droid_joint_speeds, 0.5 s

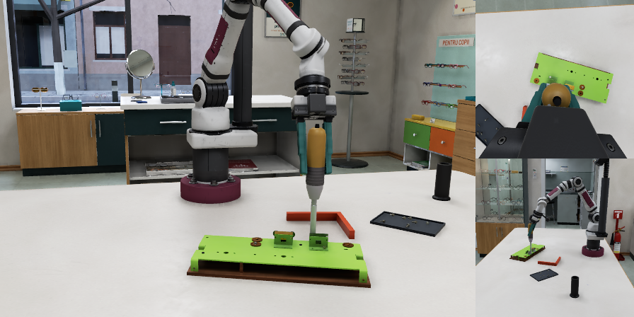R joints -20 26 99 -29 42 32, 471 120 180, 37 -6 -93, -17 -98 0, 35. Camera 1318 -231 385, -95 22 -20, 23 97 1

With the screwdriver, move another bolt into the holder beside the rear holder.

[0.00, 0.01, 0.02, 0.00, -0.03, 0.02, 1.00]
